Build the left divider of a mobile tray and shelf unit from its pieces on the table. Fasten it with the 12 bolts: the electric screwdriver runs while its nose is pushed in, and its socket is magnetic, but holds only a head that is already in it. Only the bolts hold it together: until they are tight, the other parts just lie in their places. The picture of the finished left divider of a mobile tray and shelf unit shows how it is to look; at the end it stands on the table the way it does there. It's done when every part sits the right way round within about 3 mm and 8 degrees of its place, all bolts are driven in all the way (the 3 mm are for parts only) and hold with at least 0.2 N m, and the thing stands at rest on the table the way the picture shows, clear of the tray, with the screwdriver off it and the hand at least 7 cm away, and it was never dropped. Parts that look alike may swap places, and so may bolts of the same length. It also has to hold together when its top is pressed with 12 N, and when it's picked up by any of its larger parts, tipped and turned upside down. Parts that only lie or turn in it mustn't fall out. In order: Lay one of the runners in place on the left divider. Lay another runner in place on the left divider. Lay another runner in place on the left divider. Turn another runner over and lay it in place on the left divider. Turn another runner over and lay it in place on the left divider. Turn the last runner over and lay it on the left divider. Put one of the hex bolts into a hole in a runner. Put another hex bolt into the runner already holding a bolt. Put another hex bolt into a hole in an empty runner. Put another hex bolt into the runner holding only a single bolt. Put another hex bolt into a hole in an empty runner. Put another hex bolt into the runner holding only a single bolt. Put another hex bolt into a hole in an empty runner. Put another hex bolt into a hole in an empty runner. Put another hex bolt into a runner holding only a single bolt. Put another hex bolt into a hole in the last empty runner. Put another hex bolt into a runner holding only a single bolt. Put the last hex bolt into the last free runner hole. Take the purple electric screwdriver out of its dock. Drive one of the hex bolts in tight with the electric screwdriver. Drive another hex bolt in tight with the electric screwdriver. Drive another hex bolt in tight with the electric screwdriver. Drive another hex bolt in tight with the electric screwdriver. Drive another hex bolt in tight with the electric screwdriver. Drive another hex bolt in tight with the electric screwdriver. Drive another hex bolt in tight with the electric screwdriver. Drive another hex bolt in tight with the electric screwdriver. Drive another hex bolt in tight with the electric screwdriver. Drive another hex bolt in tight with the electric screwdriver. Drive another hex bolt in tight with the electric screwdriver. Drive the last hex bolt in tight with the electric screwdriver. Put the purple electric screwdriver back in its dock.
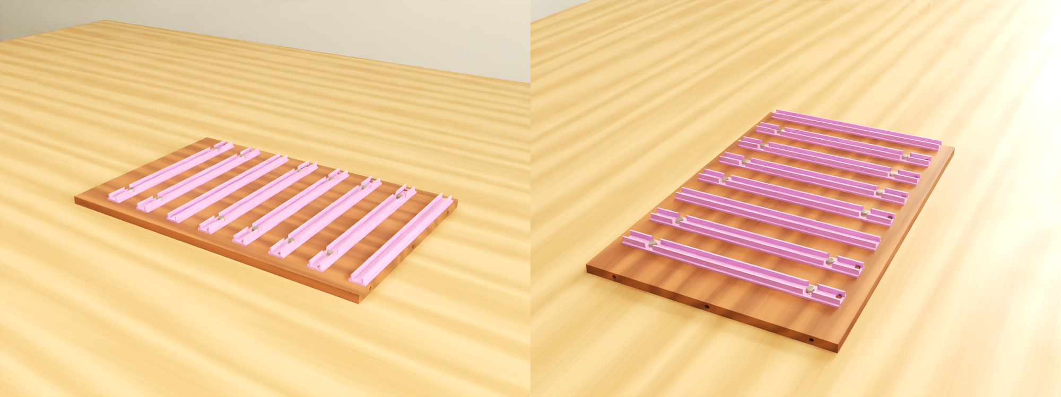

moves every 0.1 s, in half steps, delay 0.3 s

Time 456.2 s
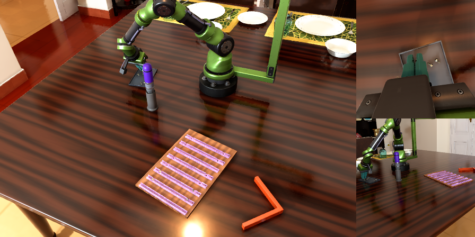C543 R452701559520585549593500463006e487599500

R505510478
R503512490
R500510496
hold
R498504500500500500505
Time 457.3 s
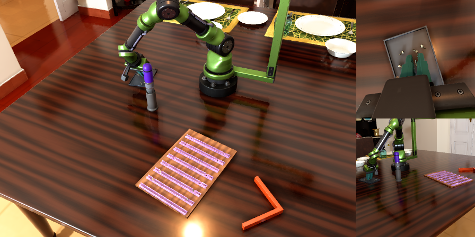C543 R454703550521584549593499462011e490599495

R491506483469498514500
R491506477461498516500
R491506477457498517500
R491504479459500515511
R493502486467500514500
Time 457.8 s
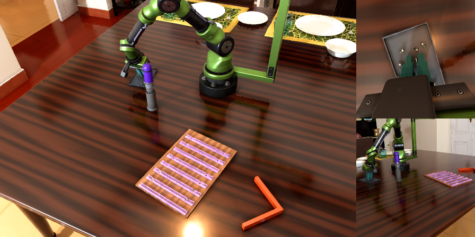C543 R453703549516591538593500462011e491594502

R495500490477500511500
R498500496488500505500
hold
hold
hold
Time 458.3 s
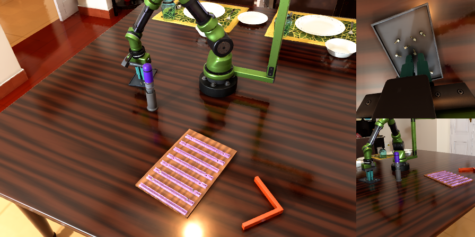C543 R452704544503600507593500463013e495587518

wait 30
R500500500500500500494
R500500500500506500500
R502500500500512500500
R502504500500510500504
R502506500
hold
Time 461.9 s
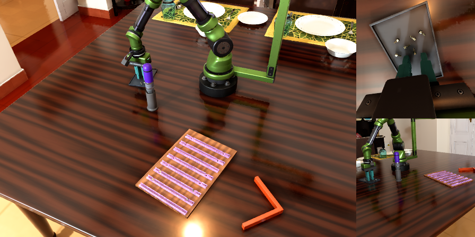C543 R452704544503600505592500460022e495587519

R502504500
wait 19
R502502500
R502500502500500498494
hold
hold
R500500500
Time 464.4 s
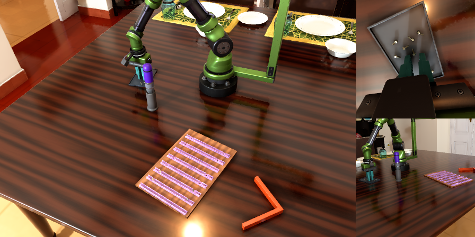C543 R452705544503600505590500457016e495587519

hold
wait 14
R498498500
hold
hold
hold
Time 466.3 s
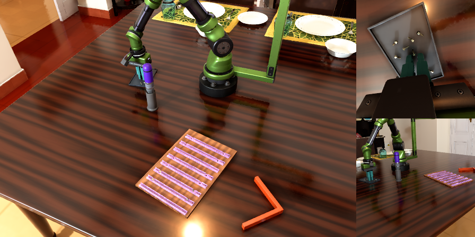C543 R452705544503600505590499457010e494588519

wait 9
R500500500500500500497
hold
hold
R500500500500500500509
R500500500500500500497
hold
hold
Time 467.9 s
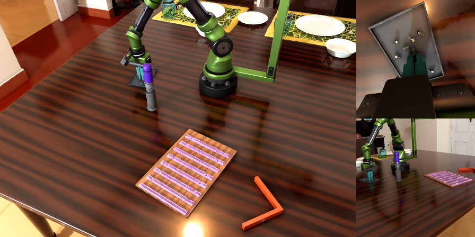C543 R452704544503600505590499457006e495587519

R500500500500500500509
hold
hold
hold
hold
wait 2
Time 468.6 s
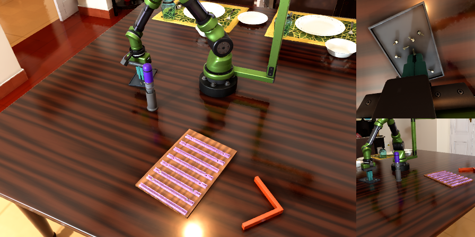C543 R452704544503600505590499457006e495587519

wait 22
R500498500500500500504
R500492500
R500482496500498500500
R501464488498498502500
R505442482496496502500
R512422475496494502500
R518408471494492502500
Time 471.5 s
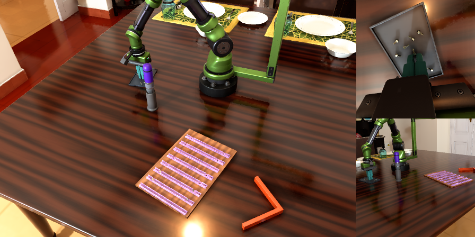C543 R452703544503600505591499458006e496587518

R518400465492490501500
R517398459492490501500
R517398455492490501500
R519398453490488503500
R521402449488488503500
